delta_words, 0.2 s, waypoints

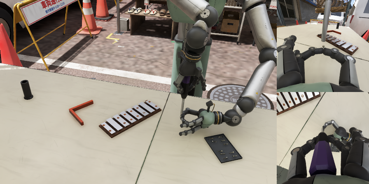R 198 578 891, -5 99 10, 90 0 44, 21, tips 0 -21 144, 23 77 145, 0 18 145, -23 78 145. L 191 733 891, -100 0 -1, -1 -1 100, 0, tips 0 8 128, 23 -78 145, 0 -5 130, -23 -77 145. Base. Camera 808, 0 56 83, 100 -1 0

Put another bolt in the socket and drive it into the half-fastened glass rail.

R up 1 close 15t500524489i500500500m500465481r500500500 L right 0 tipaway 0t500496497i500500500m500504498r500500500 B500500500
